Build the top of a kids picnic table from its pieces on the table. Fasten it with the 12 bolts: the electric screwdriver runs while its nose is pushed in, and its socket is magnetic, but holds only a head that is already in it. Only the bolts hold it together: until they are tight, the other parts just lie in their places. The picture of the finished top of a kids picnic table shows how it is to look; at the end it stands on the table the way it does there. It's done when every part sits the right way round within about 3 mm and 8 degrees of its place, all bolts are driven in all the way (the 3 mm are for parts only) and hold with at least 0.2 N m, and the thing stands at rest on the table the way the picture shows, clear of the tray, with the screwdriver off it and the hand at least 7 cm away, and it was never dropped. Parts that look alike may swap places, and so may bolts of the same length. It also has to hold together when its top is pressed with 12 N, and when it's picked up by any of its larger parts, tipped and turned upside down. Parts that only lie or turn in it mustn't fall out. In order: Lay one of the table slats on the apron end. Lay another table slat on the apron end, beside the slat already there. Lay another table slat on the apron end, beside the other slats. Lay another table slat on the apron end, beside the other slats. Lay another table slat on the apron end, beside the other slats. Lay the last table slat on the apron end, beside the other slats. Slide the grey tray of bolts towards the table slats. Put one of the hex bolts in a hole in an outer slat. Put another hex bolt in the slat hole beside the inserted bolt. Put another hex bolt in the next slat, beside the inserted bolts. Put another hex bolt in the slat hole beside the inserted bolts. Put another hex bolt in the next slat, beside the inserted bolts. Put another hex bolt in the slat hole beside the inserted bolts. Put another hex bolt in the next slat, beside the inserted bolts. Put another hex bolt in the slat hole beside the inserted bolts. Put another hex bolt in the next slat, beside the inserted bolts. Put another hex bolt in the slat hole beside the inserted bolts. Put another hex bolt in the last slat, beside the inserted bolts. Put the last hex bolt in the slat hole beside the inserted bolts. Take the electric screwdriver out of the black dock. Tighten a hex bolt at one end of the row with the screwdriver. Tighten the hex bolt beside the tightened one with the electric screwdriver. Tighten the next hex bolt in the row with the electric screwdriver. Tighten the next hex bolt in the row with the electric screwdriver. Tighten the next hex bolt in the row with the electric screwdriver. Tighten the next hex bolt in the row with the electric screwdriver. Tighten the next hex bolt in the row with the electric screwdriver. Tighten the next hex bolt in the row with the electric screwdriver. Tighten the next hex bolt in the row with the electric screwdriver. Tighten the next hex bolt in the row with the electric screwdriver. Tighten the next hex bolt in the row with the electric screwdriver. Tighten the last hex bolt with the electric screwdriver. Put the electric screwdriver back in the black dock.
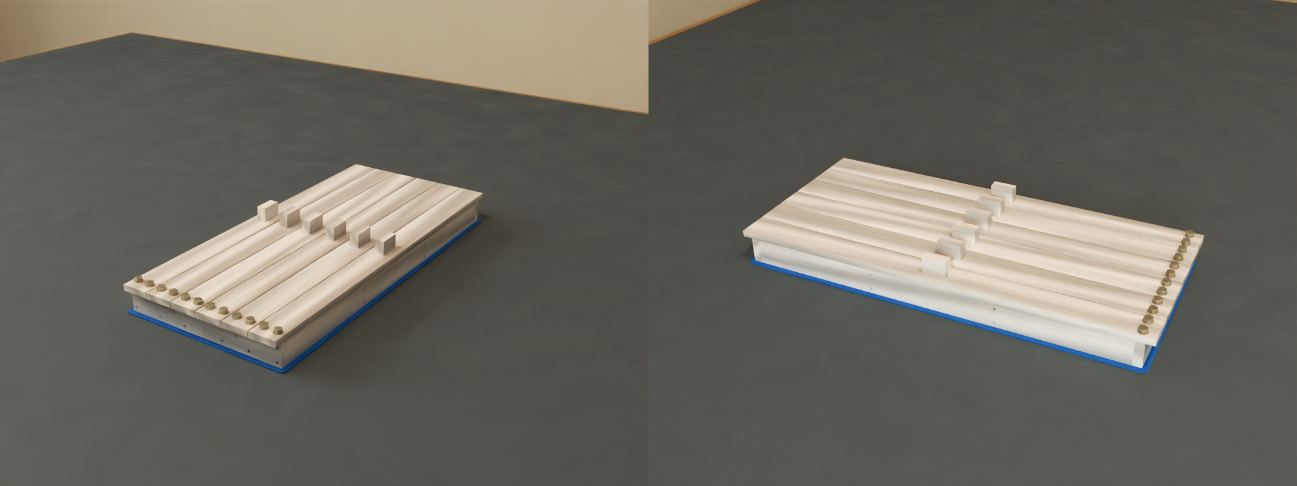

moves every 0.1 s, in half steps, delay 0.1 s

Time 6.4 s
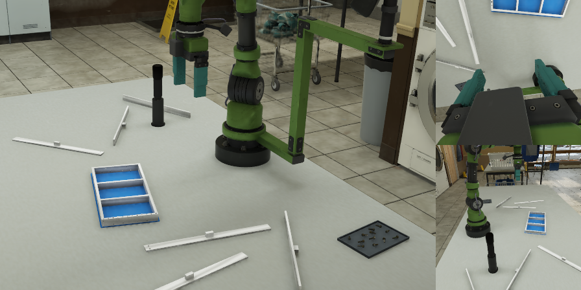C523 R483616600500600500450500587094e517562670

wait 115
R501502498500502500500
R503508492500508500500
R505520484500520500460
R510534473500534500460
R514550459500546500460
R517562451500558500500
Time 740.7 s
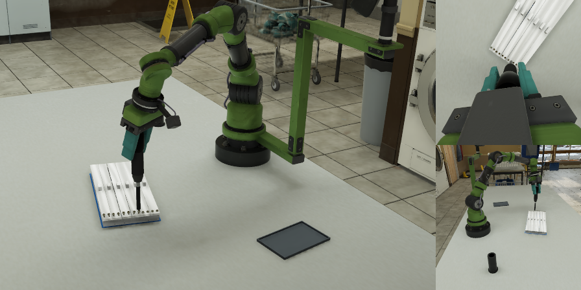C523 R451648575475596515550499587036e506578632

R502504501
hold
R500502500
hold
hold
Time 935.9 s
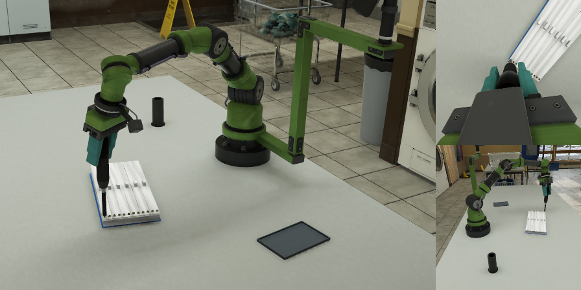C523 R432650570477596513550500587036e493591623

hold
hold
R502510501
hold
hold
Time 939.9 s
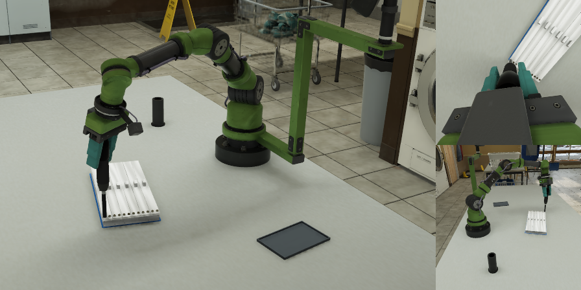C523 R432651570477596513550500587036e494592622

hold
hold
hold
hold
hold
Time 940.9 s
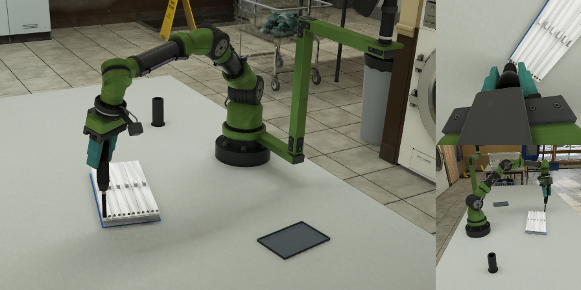C523 R432651570477596513550500587036e494592622

hold
hold
hold
hold
hold
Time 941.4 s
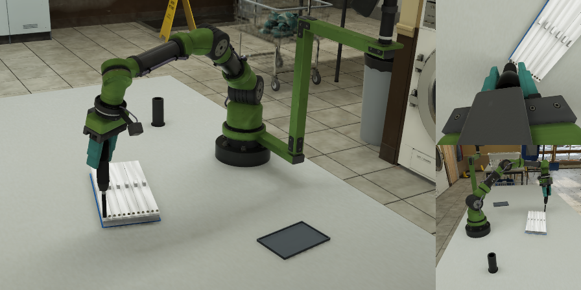C523 R432651570477596513550500587036e494592622

hold
hold
hold
hold
hold
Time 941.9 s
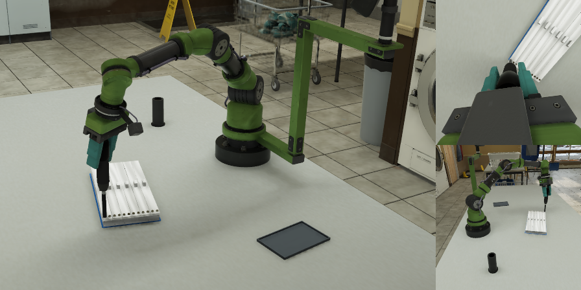C523 R432651570477596513550500587036e494592622

hold
hold
hold
hold
hold
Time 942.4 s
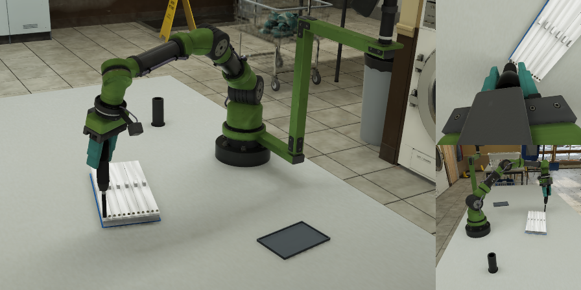C523 R432651570477596513550500587036e494592622

hold
hold
hold
hold
hold
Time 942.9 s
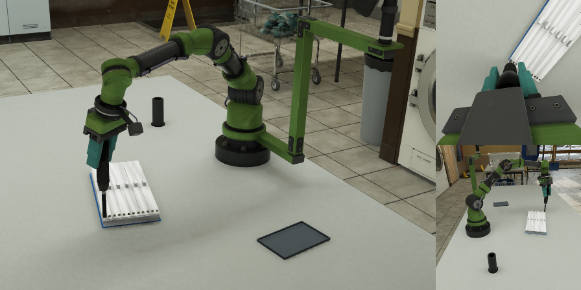C523 R432651570477596513550500587036e494592622

hold
hold
hold
hold
hold
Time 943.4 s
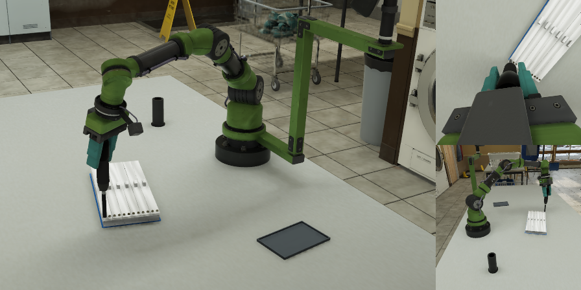C523 R432651570477596513550500587036e494592622

hold
hold
hold
hold
hold
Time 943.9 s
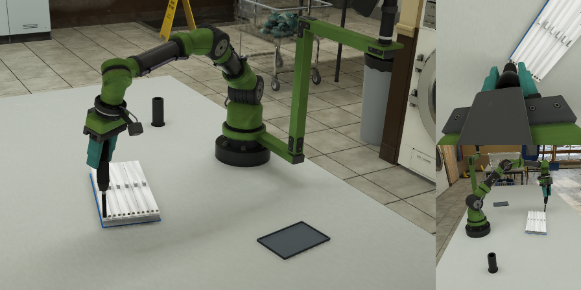C523 R432651570477596513550500587036e494592622

hold
hold
hold
hold
R500508500
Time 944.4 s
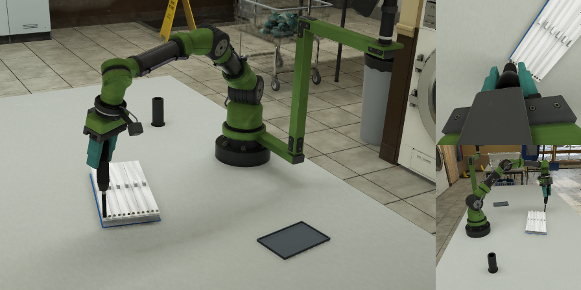C523 R432651570477596513550500587036e494592622

R500502500501494498500
R498496499501488498500
R500492500500490500500
R501486498
R501482498500502500500
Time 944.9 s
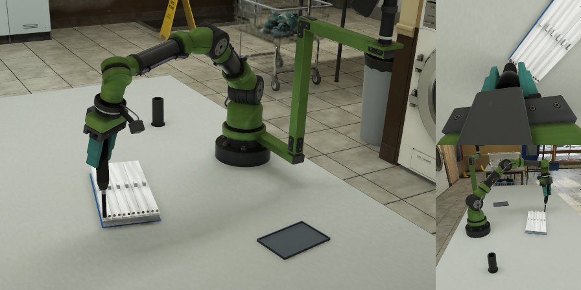C523 R432650570476596512544500590036e494591623

R498482499501506498500
R497488501500508500500
R500492500500508500500
R502494501500506500500
hold
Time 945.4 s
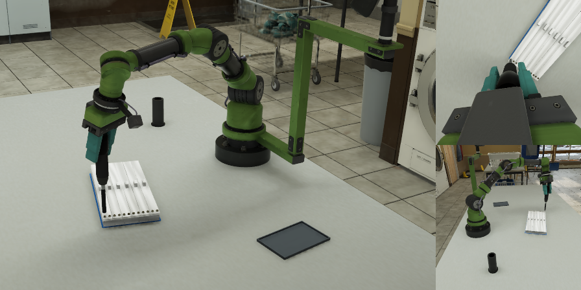C523 R432647569478597513549499587036e494592622

hold
hold
hold
hold
hold
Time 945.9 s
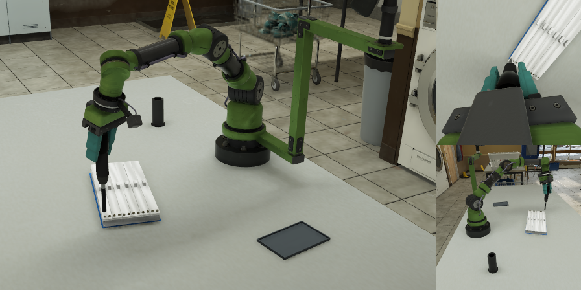C523 R432647570478597514550499587036e494592622

hold
hold
hold
hold
hold
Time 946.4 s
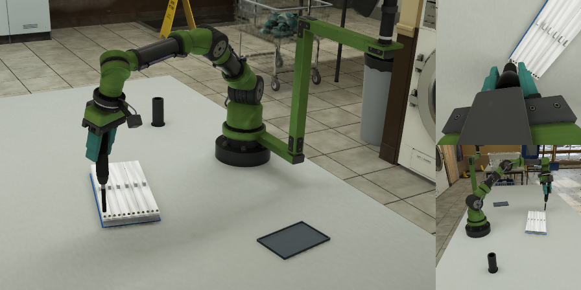C523 R432647570478597514550499587036e494592622

hold
hold
hold
hold
hold
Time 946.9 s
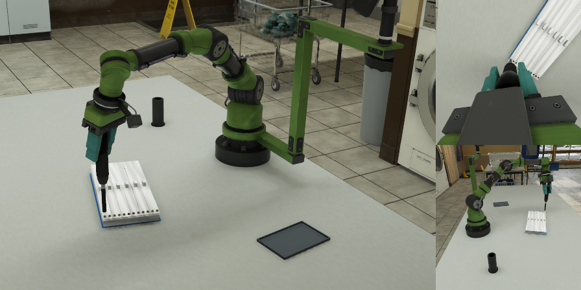C523 R432647570478597514550499587036e494592622

hold
hold
hold
hold
hold
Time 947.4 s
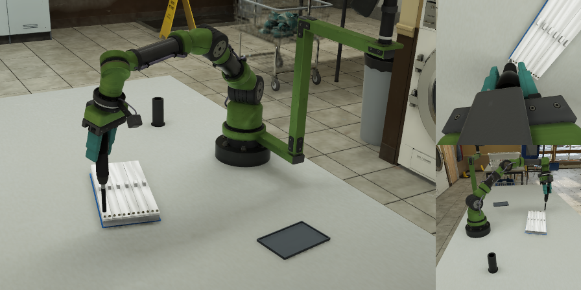C523 R432647570478597514550499587036e494592622

hold
hold
hold
hold
hold
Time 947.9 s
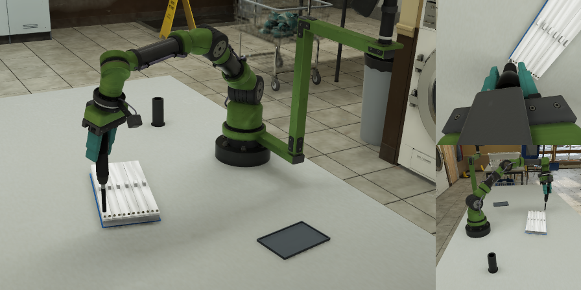C523 R432647570478597514550499587036e494592622

hold
hold
hold
hold
hold
